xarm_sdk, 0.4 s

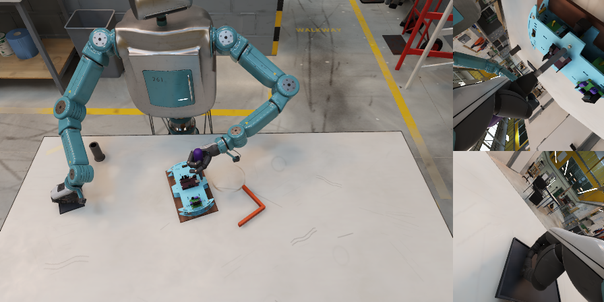R 536 -414 -2, -9 -8 -99, 10 -99 8, 0, tips 18 41 105, 19 54 107, 6 45 63. L 526 105 178, 88 -44 -16, 46 88 14, 0, tips 36 -62 103, 20 -35 71, 6 -34 70. Base. Camera 1229 234 1148, -64 0 -77, 1 100 -1
right.set_servo_cartesian([535.7, -413.8, -1.6, 175.6, 5.8, 5.1])
right.set_gripper_position(0)
right.move_thumb(18.1, 40.8, 105.1)
right.move_index(19.1, 53.6, 106.9)
right.move_middle(6.2, 44.7, 63.1)
left.set_servo_cartesian([525.6, 104.8, 177.9, 138.5, 77.7, 111.4])
left.set_gripper_position(0)
left.move_thumb(35.9, -62.4, 103.3)
left.move_index(19.8, -35.1, 71.4)
left.move_middle(5.7, -34.3, 70.4)
base.move(0.0, 0.0, 0.0)

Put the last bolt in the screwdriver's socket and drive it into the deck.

right.set_servo_cartesian([534.7, -413.7, 0.0, 175.7, 5.9, 5.1])
right.set_gripper_position(1)
right.move_thumb(18.5, 44.0, 103.3)
right.move_index(20.0, 49.9, 105.3)
right.move_middle(6.2, 44.7, 63.0)
left.set_servo_cartesian([525.5, 104.7, 178.3, 139.5, 77.5, 112.3])
left.move_thumb(34.3, -65.2, 101.9)
left.move_index(22.2, -47.2, 55.4)
left.move_middle(5.8, -43.3, 57.3)
